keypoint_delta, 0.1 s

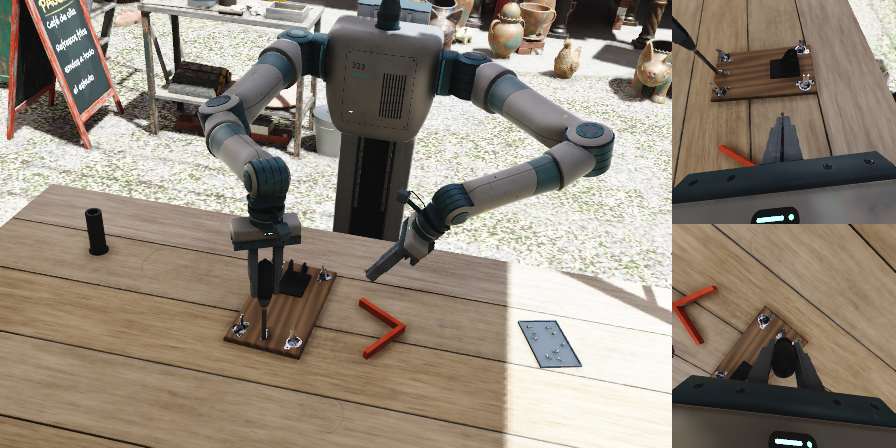R -82 825 1012, 0 100 1, -96 0 -29, 33. L 153 880 1157, -55 83 11, 19 0 98, 2. Base. Camera 982, 4 54 84, 100 -8 0

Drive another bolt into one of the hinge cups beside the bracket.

R500504500491501496510501502 L499501500498498495499498504 B500500500
